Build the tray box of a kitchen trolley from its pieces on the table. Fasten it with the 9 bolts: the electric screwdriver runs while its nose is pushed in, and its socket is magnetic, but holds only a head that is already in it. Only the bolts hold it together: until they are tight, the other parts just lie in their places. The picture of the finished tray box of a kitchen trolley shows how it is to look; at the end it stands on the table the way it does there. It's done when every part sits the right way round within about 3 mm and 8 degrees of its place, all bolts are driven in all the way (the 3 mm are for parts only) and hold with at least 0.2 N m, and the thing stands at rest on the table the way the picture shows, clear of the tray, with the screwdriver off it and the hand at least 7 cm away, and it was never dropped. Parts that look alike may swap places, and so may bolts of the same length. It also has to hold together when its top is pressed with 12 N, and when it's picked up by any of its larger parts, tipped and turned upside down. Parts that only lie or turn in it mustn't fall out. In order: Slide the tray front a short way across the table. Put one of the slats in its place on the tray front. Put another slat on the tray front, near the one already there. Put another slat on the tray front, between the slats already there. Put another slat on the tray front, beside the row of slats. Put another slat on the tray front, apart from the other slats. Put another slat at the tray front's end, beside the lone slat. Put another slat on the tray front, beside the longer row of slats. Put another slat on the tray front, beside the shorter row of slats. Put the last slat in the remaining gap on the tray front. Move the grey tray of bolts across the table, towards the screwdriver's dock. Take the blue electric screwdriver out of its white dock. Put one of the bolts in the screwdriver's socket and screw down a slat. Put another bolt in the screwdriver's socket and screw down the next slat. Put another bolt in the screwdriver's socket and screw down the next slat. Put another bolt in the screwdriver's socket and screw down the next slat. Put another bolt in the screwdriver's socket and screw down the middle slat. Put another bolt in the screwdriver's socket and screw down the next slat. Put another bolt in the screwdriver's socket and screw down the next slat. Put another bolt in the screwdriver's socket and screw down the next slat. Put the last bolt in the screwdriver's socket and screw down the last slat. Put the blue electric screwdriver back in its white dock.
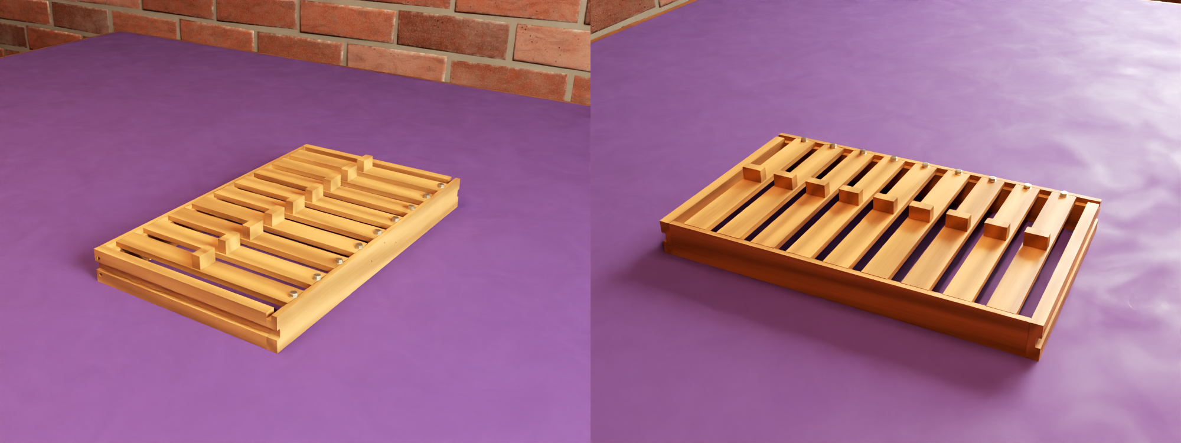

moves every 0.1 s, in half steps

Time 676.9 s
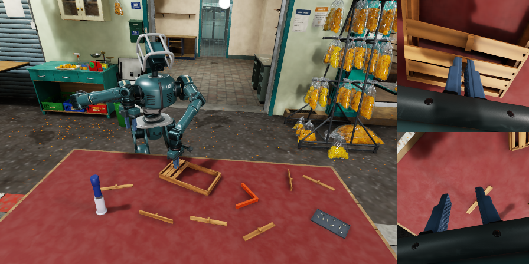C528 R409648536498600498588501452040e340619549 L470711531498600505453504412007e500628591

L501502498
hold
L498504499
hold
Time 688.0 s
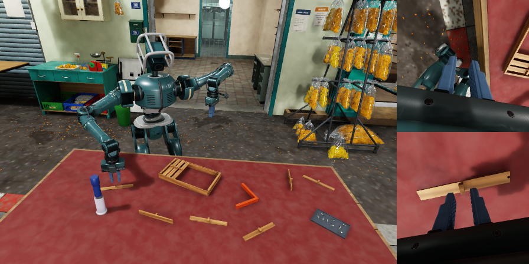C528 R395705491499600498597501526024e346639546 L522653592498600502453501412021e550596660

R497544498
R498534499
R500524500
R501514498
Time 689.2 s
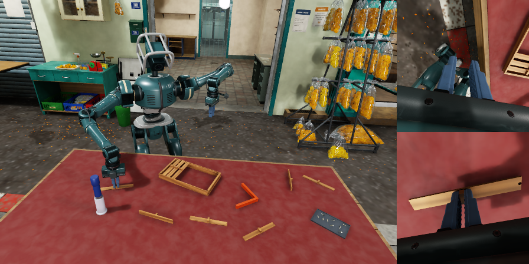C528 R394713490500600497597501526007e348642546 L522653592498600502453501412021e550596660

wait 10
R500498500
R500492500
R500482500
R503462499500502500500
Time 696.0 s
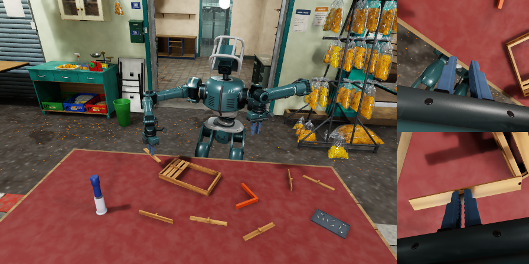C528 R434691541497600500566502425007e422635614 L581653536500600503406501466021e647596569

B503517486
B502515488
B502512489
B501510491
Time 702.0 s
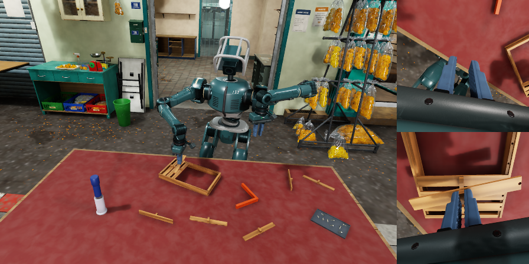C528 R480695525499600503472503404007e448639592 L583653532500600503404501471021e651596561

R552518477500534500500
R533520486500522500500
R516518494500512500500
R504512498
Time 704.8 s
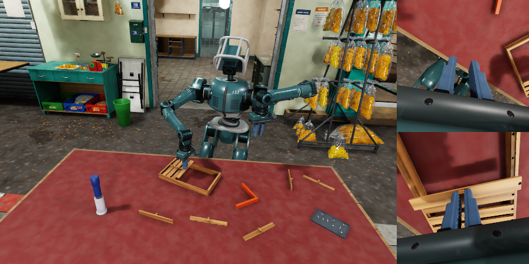C528 R486701523499600505457504410007e454642588 L583653532500600503404501471021e651596561

R502518501
R502518501
R499514502502500501500
R500510500
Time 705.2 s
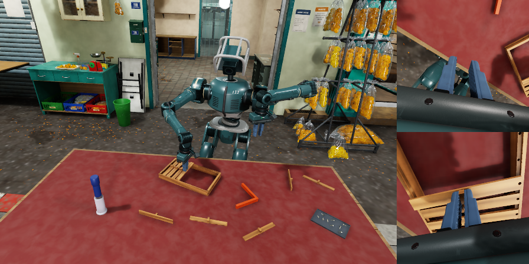C528 R486705523499600506457505410007e455644587 L583653532500600503404501471021e651596561

R500506500
hold
R498500499
R498500496
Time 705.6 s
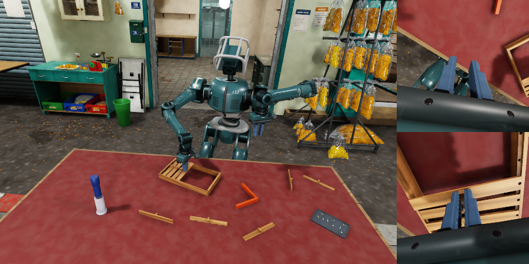C528 R486705523499600506457505410007e456644587 L583653532500600503404501471021e651596561

hold
R499502497
R499504497497500501500
R499504497496500502500
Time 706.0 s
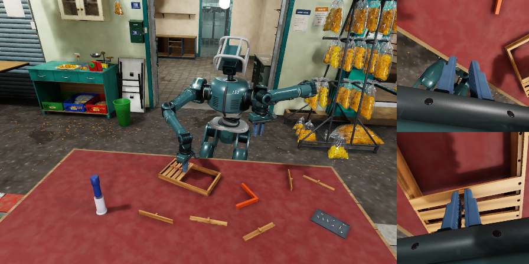C528 R486706523498600505457504410007e456644587 L583653532500600503404501471021e651596561

R498506499496500502500
R498506499496500502500
R500506500497500501500
hold
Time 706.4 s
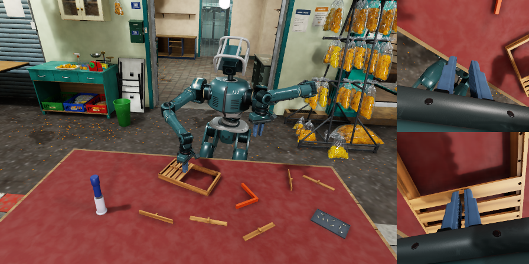C528 R486706523497600503457501410007e455645588 L583653532500600503404501471021e651596561

hold
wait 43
R500502500500500500515 L500500500500500500503
R500504500500500500513 L506504495502498501500
L515510488502494504500
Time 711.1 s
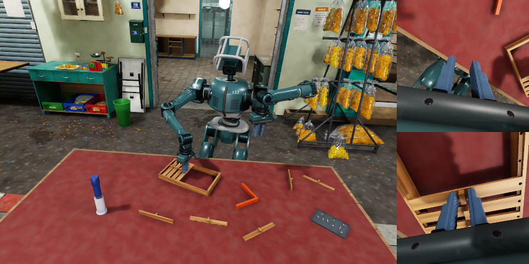C528 R486707523498600503457501410020e455645588 L584654531499600503405500469024e652596561

R500496500 L529518479502488508500
R500486500 L544526467503482514500e543550512
R499474504 L557536459506476516500
R497462512 L566542453508472517500
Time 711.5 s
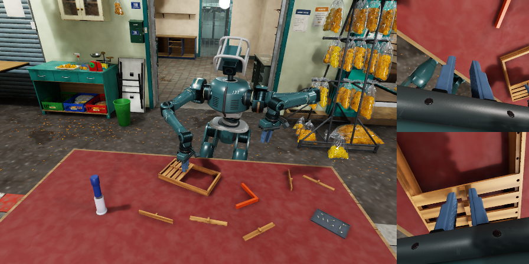C528 R486703523498600503457501410020e454644588 L594660524488599506411492456024e660606563

R488450525 L568542450506470519500
R483442539 L570540451508470520500e537558520
R478438550 L571542452511470520500
R473436557 L572546447512472518500
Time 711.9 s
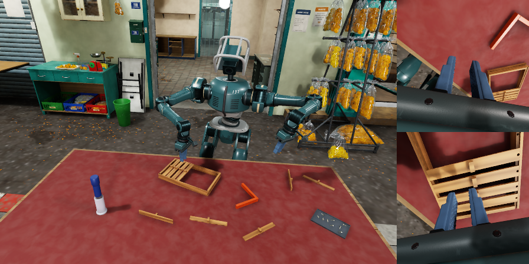C528 R482691532497600502457501410020e446638594 L609669513472596509425484436024e668617568

R470434562 L571546449512472518500
R472432566 L570544454512472518500
R474430567 L569546467515472517500
R473430564 L566552482516472518500
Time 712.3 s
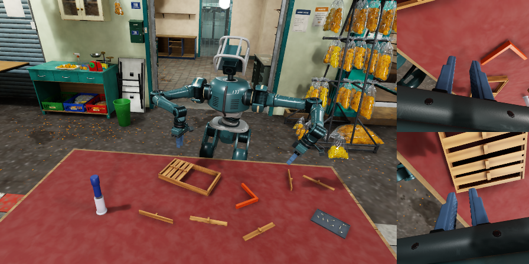C528 R476676546497600502457500410020e435631605 L623679504457590512442483420024e669622568

R474434562 L560558504518472517500
R475434565501500498500e469468556 L556562524518474517500
R472432566 L553564539518474517500
R471432565 L551566547520474516500
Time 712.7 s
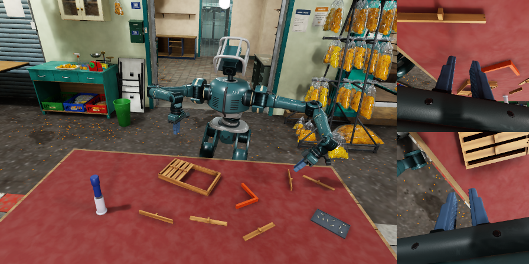C528 R470661560498600502457501410020e428625617 L635692510443581514461488409024e673629573

R472436559 L547564544520476516500
R475442551 L543560539519480515500
R480454540 L535548531515486510500
R488470528 L523530520510490507500
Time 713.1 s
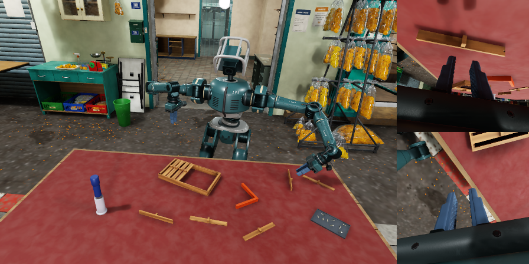C528 R465650570498600502457501410020e425621627 L643703517434573515475497403024e675632576

R494484515500500500500 L512514511505494503500
L505506506
hold
R500500500
hold
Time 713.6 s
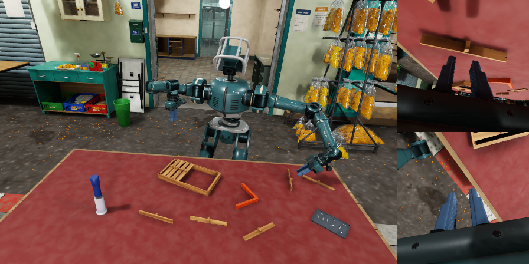C528 R465649571498600502457501410020e424621629 L644704518433573515476498403024e675633577

hold
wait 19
L496506499
L491512499
L486522500
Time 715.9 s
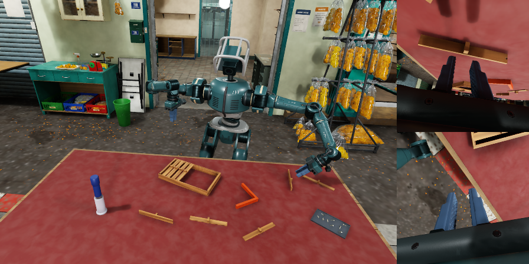C528 R465649571498600502457501410020e424621629 L643706518433573515476498403024e675633576

L479530498
L477536499501502503500
L481536499
L488530499
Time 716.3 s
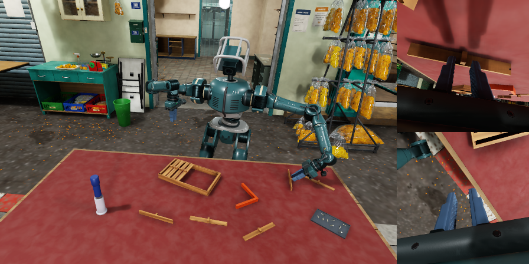C528 R465649571498600502457501410020e424621629 L639713518432572516475498403024e672634572

L496522499
L498514499
L500508500e501508503
hold
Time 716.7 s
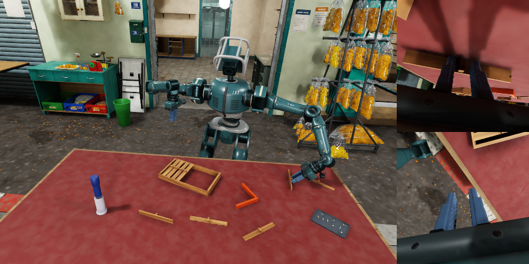C528 R465649571498600502457501410020e424621629 L638716518432572516475498403024e671636571

hold
hold
L500500500500500500476
hold
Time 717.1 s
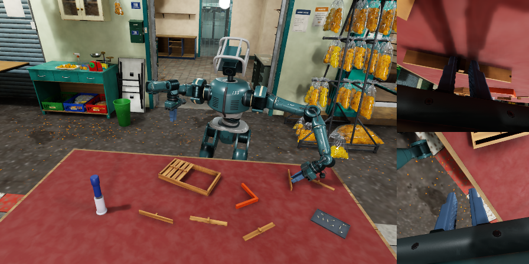C528 R465649571498600502457501410020e424621629 L638716518432572516475498403015e671636571

hold
hold
hold
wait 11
L500492500
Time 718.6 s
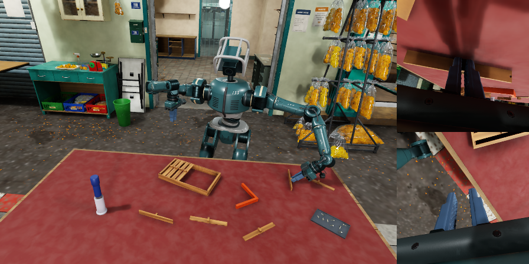C528 R465649571498600502457501410020e424621629 L638716518432572516475498403007e671636571

L499478502
L499456502
L499438502
L499426502
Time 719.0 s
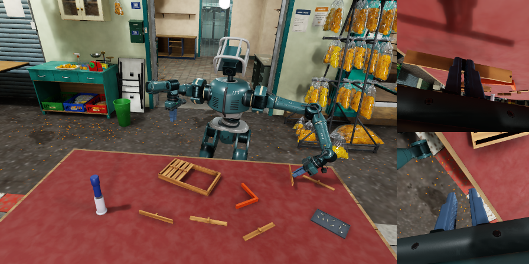C528 R465649571498600502457501410020e424621629 L638705518432572515476498403007e674634576

L499424502
L499440502
L500462500
L500484500
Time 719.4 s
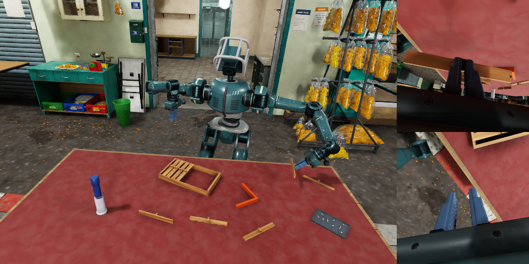C528 R465649571498600502457501410020e424621629 L638694518432572516475498403007e677633581

hold
L500500500
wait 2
B500499500
B502494500
B504486500
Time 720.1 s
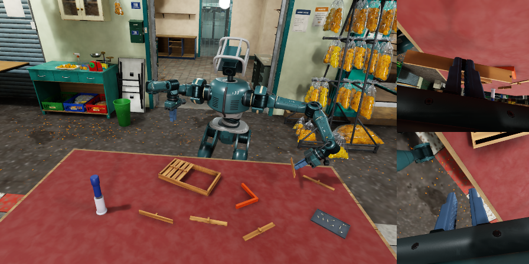C528 R464649571498600502457501410020e424621629 L638694518432572516475498403007e676633581

B505478500
B506473500
B508469501
B509468501
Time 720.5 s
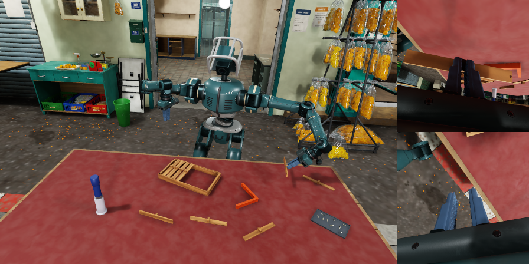C528 R453649572498600502457501410020e412621630 L626694519432572516476498403007e665633582

B508468501
B507470500
B506475500
L500500500 B505481500
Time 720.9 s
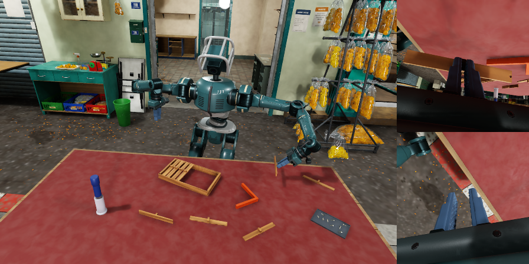C528 R440649573498600502457501410020e399621631 L613694520432572516476498403007e652633583

B503488500
hold
hold
hold
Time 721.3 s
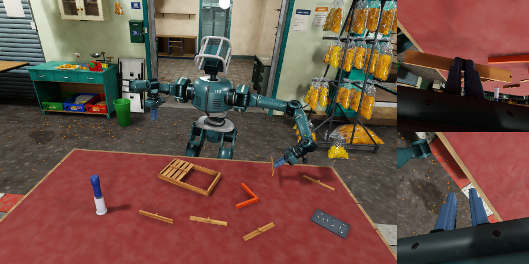C528 R437649574498600502457501410020e396621631 L610694521432572516476498403007e648633583

hold
hold
hold
hold
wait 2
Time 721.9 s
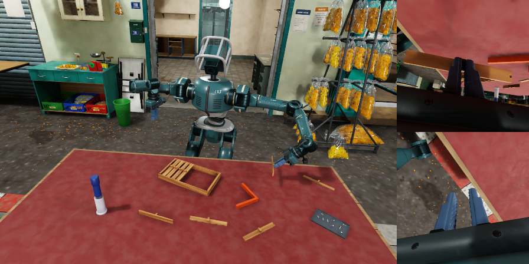C528 R437649574498600502457501410020e396621631 L610694521432572516476498403007e649633583

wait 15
L498500499
L489500498498500496500
L478502497495500489500
L458502493491502482500
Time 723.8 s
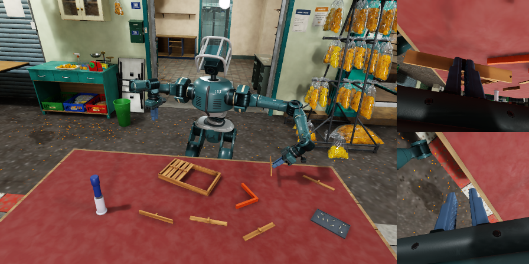C528 R437649574498600502457501410020e396621631 L607695520436576514475497403007e649633584

L438500492486502474500
L423498489484502467500
L417498490483502464500
L412498491483504464500
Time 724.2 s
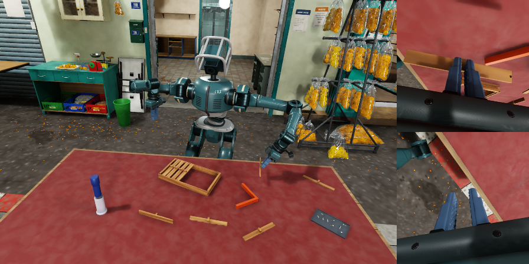C528 R437649574498600502457501410020e396621631 L590695518457590505472492404007e648632582

L412498491483504464500
L412494491483504462500
L412494491484504460500e444466423
L413496489485502461500
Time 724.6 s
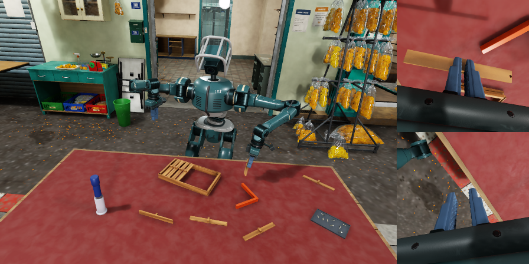C528 R437649574498600502457501410020e396621631 L570695516485599494466489407007e639627568

L416498489487502462500
L417498490487504462500
L415498490485504461500e379466422
L416502491488504460500
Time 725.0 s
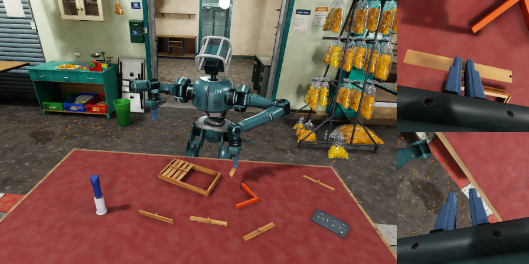C528 R437649574498600502457501410020e396621631 L552695514513598484461491408007e617620550

L417504490488504460500
L417506490488504460500
L415506490488504460500
L413508489491504460500
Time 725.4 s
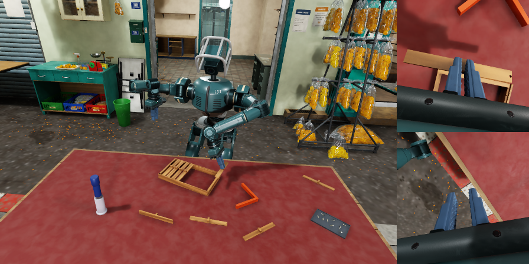C528 R437649574498600502457501410020e396621631 L535697512541588476457496410007e585618540

L413510489491504460500
L416514491491502463500
L424516494491502467500
L441520494494502474500
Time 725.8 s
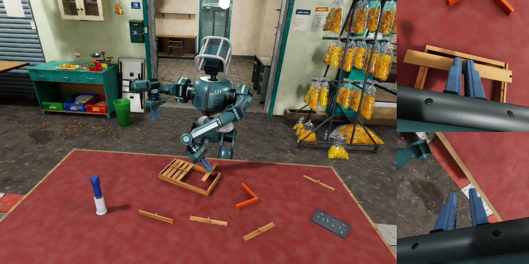C528 R437649574498600502457501410020e396621631 L518701510562573471456503410007e553626543

L460520495495504482500
L481518496498502492500
L492512497
L498506499
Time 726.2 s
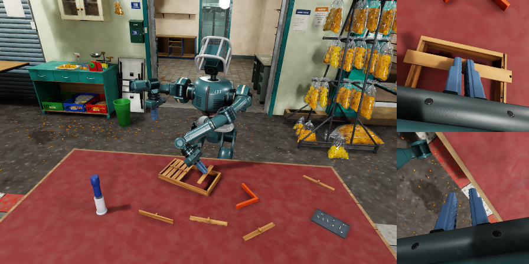C528 R437649574498600502457501410020e396621631 L514704509566569470455504411007e543633547

L500502500
hold
hold
L500500500
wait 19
L500502500
L497506501502500501500
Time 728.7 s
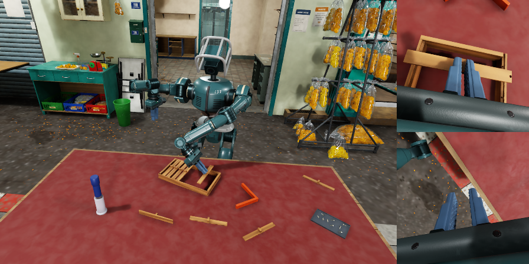C528 R437649574498600502457501410020e396621631 L514704509566569470455504411007e543633547

L496512499
L496516499503500502500
L497520498503500502500
L497520498503500502500
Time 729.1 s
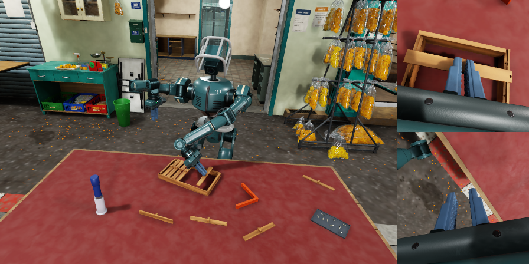C528 R437649574498600502457501410020e396621631 L514707509565571472455506411007e542635548

L498518499
L500512500502500501500
L500508500
L500504500
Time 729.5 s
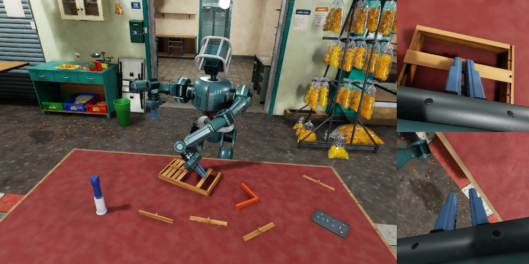C528 R437649574498600502457501410020e396621631 L513710509564571473455507411007e541637548

L498502499
hold
L498502499
L498502499
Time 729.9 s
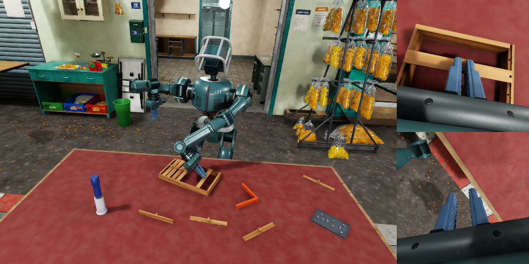C528 R437649574498600502457501410020e396621631 L513711509564571473455507411007e541638548

L498502499498500499500
L499504497497500501500
L499506497496500502500
L499506497496500502500
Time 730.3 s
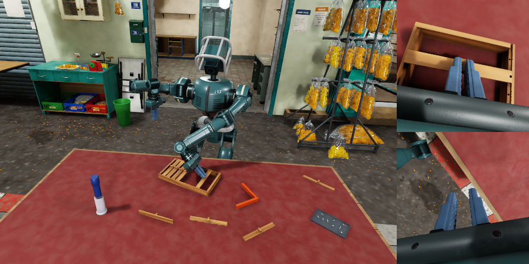C528 R437649574498600502457501410020e396621631 L513711508564571471455505411007e541638549

L498504499496500502500
hold
L500502500
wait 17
L500500500503500499500
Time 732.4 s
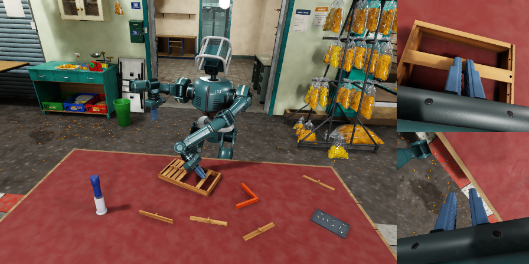C528 R437649574498600502457501410020e396621631 L513712508564571470455503411007e541638548

L500498500
L500496500504500498500
L500494500504500498500
L502494501504500498500
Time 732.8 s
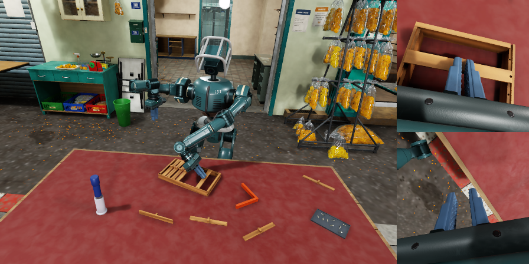C528 R437649574498600502457501410020e396621631 L513711508564571472455505411007e540638549

L502496501
L502498501
L501498503
hold
